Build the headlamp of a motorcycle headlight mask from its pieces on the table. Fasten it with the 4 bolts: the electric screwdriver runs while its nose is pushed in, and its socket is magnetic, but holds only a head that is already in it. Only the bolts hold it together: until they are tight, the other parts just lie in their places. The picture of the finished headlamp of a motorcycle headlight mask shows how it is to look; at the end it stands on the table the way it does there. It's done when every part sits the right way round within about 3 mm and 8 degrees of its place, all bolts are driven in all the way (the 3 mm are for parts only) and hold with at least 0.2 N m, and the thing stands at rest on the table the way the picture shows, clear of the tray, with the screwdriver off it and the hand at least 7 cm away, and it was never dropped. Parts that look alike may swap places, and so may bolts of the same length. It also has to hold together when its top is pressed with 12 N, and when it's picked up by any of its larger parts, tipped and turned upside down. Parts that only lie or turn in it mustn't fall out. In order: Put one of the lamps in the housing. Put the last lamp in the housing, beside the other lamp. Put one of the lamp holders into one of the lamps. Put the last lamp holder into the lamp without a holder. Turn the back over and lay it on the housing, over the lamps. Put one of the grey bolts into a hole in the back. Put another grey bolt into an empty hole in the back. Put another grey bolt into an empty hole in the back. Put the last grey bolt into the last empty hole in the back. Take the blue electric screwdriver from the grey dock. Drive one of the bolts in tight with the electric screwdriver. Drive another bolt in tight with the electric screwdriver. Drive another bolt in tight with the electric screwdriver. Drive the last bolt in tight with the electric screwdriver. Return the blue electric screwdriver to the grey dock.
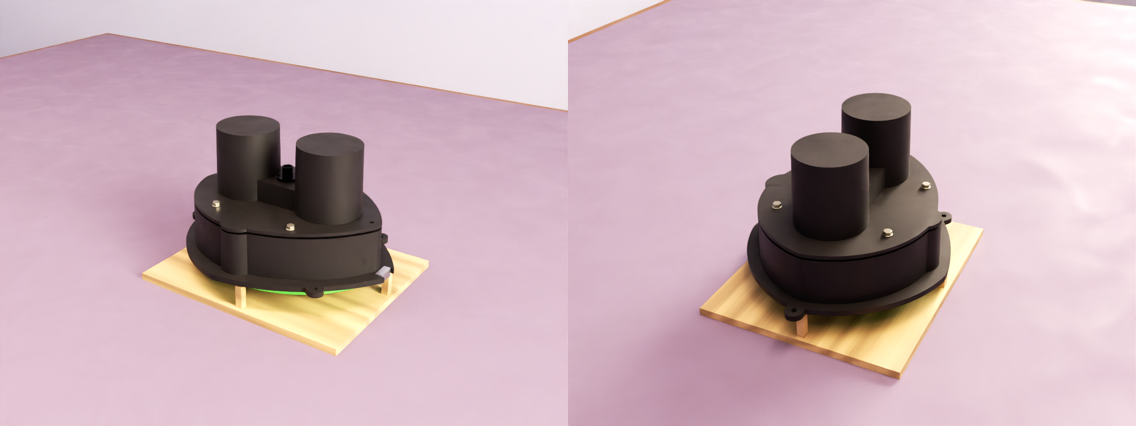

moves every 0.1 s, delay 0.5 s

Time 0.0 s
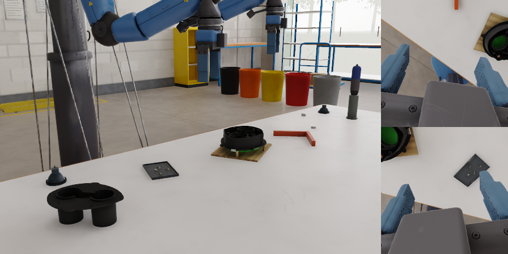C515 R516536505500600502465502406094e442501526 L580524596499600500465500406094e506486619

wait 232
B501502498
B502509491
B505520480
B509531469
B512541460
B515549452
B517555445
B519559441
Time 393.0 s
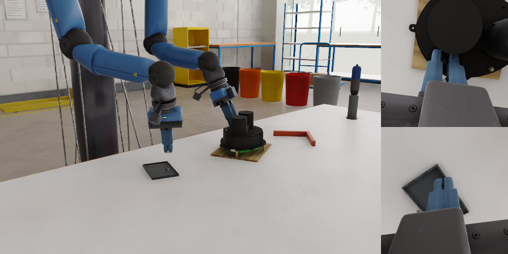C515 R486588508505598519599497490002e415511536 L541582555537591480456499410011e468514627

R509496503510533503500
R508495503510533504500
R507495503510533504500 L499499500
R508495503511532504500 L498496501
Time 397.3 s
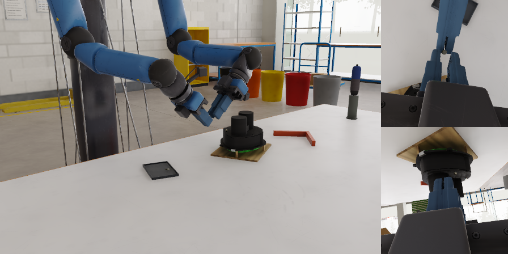C515 R516571520555570545436499577002e417510533 L520567523446572456436500577013e493512602

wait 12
L498499499
L497499498
L496500497
L496501496
L496501496
L496500496
hold
hold
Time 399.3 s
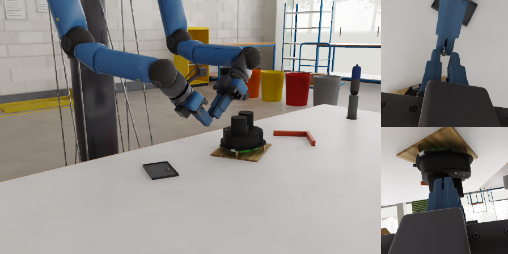C515 R516571520555570545436499577002e417510533 L519567522446572456436500577013e492512602

L500499500
hold
hold
L500500500500500500487
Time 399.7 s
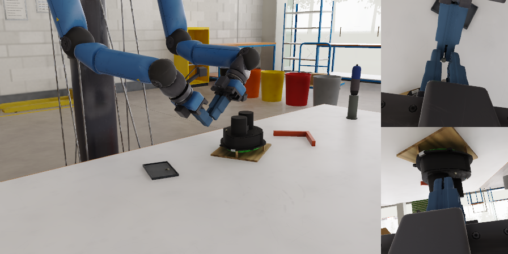C515 R516571520555570545436499577002e417510533 L517567521446572456436500577013e492512602

hold
hold
hold
hold
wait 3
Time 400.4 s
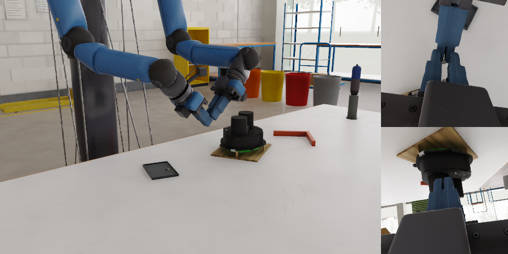C515 R516571520555570545436499577002e417510533 L517567520446572456436500577013e492512602

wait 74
R500499500500500500515
R500499500500500500509
hold
hold
hold
hold
R499499500 L501498501
R497497498 L503495503
R493492495 L505489505
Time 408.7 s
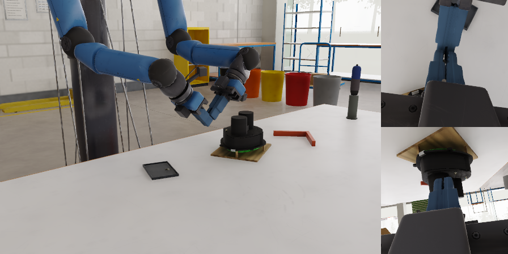C515 R516571520555570545436499577007e417510533 L517567520446572456436500577006e492512602

R488486491 L506482506
R484480487 L506478504
R479477484 L503482502
R478477482 L500488501
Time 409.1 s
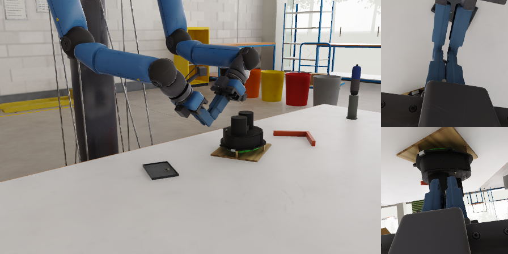C515 R516570520555570545436499577011e417510533 L517567521446572456436500577006e492512602

R480480483
R485483486
R491488491
R495493495
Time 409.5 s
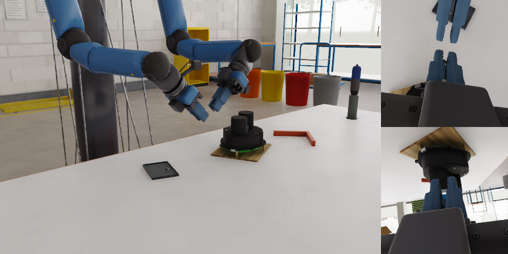C515 R511565516555570545436500577011e414511534 L520560523447572456436500577006e492512602

hold
hold
hold
hold
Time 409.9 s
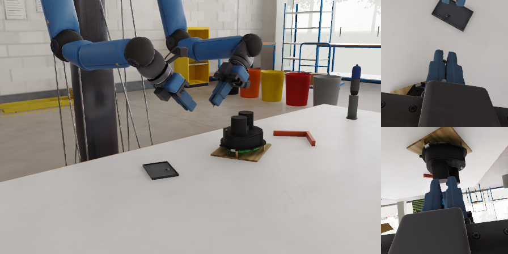C515 R502555509555570545436500577011e409512534 L520557523446572456436500577006e492512603

hold
B500501500
B500509500
B500523500
B500535500
B500542500
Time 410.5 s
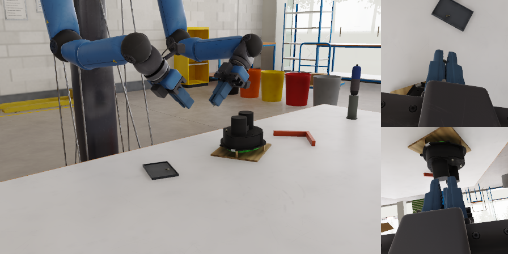C515 R501554507555570545436500577011e409512534 L520557523446572456436500577006e492512603

L505500504499500501500 B500545500
B500544500
B500536500
B500524500
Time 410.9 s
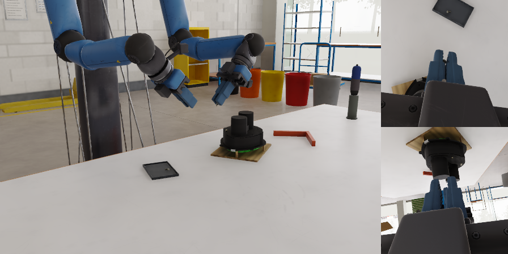C515 R505554510555570546436500577011e413512537 L524557526447573456436500577006e496512605

B500510500
hold
hold
hold
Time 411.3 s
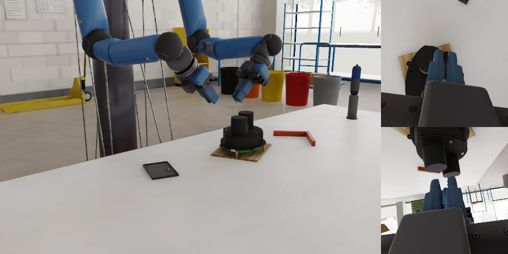C515 R522554525554571545436500577011e428512549 L541557540446571455436500577006e510512618

hold
hold
hold
L500500500
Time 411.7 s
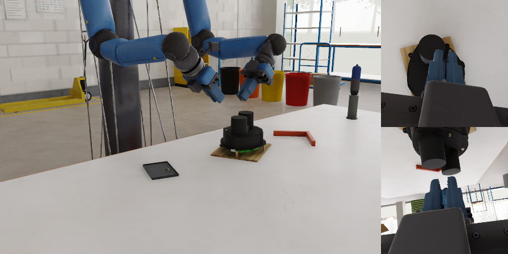C515 R524554526554570545436500577011e433512553 L543557542446572455436500577006e515512622

hold
hold
hold
hold
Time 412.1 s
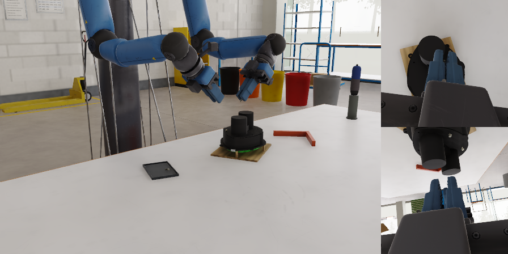C515 R525554527554571545436500577011e432512553 L544557542446572455436500577006e515512622

hold
hold
hold
hold
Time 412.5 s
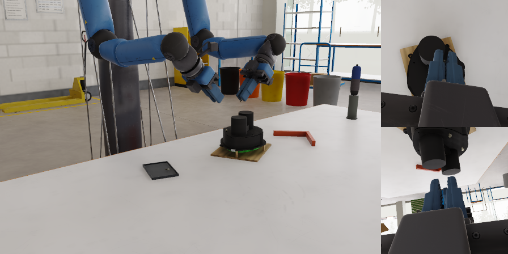C515 R524554526555570546436500577011e432512553 L543557542446572456436500577006e515512622

hold
R500500500500500500505
R497503498500502501500 L504500501500502499500
R493507494500504504500 L509499501500506498500
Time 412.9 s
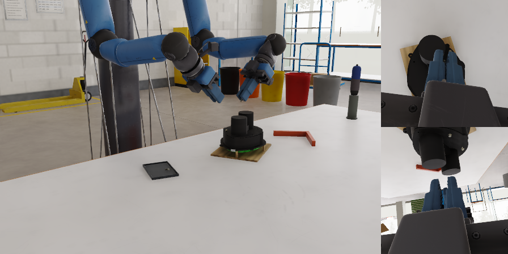C515 R524554527554570545436500577011e432512553 L544557542446572455436500577006e515512622

R485514488499510509500 L515500500501512496500
R477522481499517515505 L519502500501519493500
R473526478499522520497 L521503500501525491500
R472526478498525522500 L521505501502529489500
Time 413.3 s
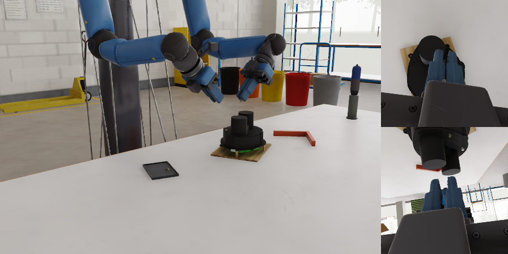C515 R524554526555571545436500577011e432512553 L544557542446572456437500577006e515512622

R472525479498527523500 L521509502502530489500
R474523480498527524507 L520512502501530489500
R474521481498527525500 L515517503501530488500
R472521482498527525500 L510522503501530488500
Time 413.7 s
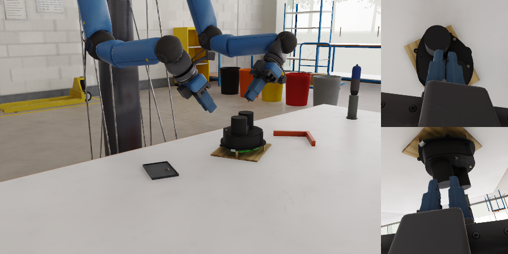C515 R516562520549580534454491588016e430513554 L551557542443576469456504590006e523509615

R471522481498527524500 L505523503501527490500
R470522480498526524500 L503522502501522491500
R471522481499523521500 L501519502501514494500
R474521484499518516500 L499513502500507497500
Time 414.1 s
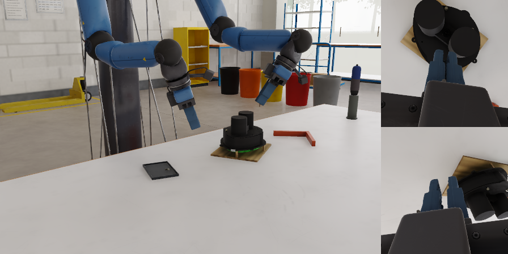C515 R505573511527595517497484599013e429513555 L560562543448586496501505600006e533502603

R480518488499511510500 L498511501
R487514492499504504500 L497510502
R492512496 L497508501
R496510499 L496507502
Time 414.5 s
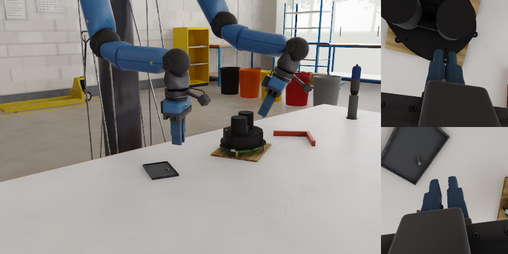C515 R492583502496599510541493591013e434512551 L562572544463592515538501592006e534498595

R498506500 L498504501
hold
hold
R500500501
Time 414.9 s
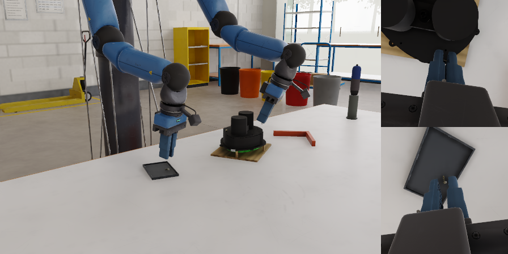C515 R484590497484598510554500584013e438510546 L561577545465592516542500591006e534497594

hold
hold
hold
hold
hold
